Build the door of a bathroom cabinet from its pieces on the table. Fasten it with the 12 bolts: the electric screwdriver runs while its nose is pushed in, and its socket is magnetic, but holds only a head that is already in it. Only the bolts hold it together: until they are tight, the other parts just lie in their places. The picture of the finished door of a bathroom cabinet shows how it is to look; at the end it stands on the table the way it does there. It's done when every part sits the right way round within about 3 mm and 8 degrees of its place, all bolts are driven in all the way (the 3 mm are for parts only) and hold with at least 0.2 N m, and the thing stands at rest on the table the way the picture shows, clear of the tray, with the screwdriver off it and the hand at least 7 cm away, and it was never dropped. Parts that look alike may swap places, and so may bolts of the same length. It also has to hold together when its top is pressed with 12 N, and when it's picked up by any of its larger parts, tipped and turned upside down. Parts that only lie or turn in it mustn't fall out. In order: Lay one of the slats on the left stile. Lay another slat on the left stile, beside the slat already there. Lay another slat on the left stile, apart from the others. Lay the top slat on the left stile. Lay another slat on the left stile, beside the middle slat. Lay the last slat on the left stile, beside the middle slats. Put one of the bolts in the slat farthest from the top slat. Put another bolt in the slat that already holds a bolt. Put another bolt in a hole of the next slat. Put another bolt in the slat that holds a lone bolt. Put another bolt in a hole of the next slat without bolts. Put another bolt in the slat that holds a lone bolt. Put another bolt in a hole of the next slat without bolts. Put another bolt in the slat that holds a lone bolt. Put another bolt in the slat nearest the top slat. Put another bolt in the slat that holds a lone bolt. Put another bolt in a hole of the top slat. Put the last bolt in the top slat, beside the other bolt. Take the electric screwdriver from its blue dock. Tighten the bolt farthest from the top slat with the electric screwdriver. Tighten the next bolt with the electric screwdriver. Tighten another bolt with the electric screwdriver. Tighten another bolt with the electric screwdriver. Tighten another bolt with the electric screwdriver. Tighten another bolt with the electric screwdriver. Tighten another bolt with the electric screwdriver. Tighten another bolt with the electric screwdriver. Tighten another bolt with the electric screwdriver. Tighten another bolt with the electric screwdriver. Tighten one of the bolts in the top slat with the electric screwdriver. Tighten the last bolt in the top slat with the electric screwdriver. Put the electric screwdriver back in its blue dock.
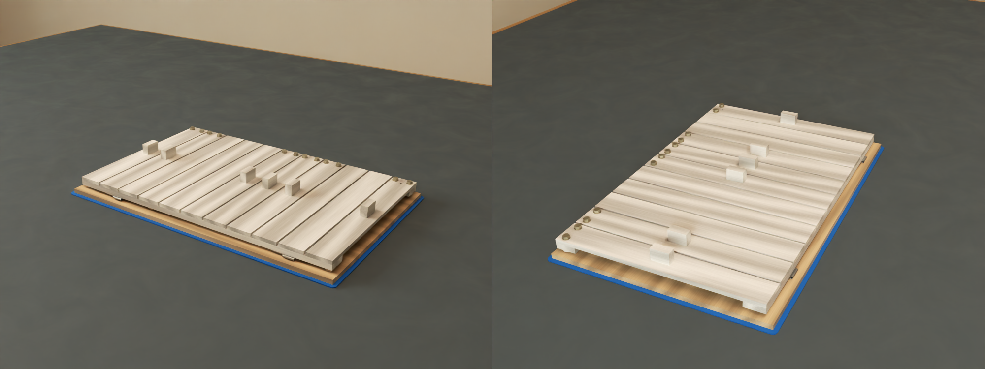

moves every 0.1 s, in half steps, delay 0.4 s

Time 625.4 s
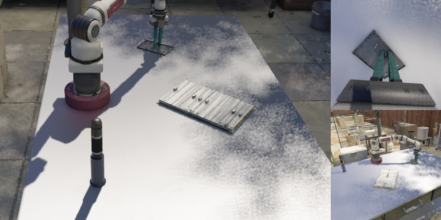C534 R505725731500600499595501531011

hold
R500502500500498500489
hold
hold
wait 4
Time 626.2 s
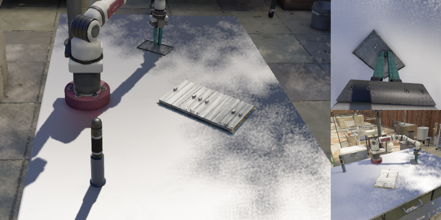C534 R505725731500600499595500532006

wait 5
R500492500
R499480498
R499478496500490500500
R498484494498480501500
R496492493498472501500
R497498490500466500500
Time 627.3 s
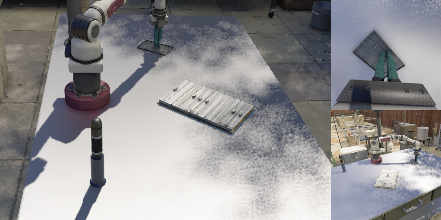C534 R505724731500600500595500532006

R497500490500462500500
R497500490500462500500
R497502490498466501500
R498504491498470501500
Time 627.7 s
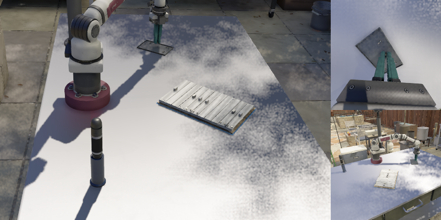C534 R504722729500600499585501553006

R498508494500478500500
R497512497500486500500
R499516498
R500516500
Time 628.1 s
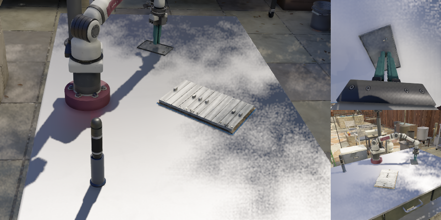C534 R504722727499600499571502571006

R500512500502500499500
hold
R500500500
hold
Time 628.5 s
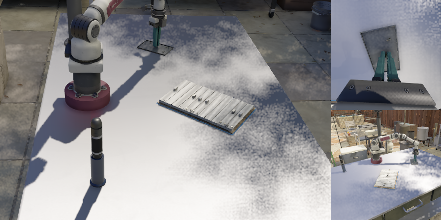C534 R504725727499600499566502575006

hold
R500500500500500500514
R500500500500500500505
hold
hold
